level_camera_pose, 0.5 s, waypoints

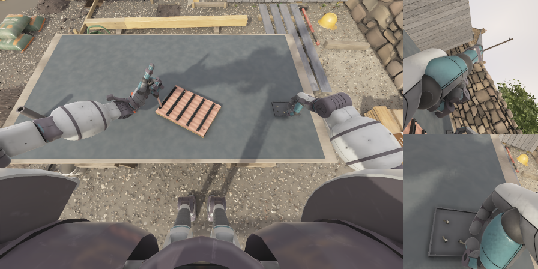R 487 702 429, -19 98 -2, 34 8 94, 0, tips 24 44 133, 27 73 135, 9 55 92. L -164 513 433, 91 -31 -28, -27 8 -96, 0, tips 85 -117 98, 31 -47 84, 7 -42 72. Base. Head 0 68. Camera 725, 0 93 38, 100 0 0
R622676357481598498534508594000t500500500i500500500m500500500 L459628358591469472473508404000t500500500i500500500m500500500 B500500500 E500500

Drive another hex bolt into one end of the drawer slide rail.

L459627359591470473474509404000t498499500i500499496m500497498
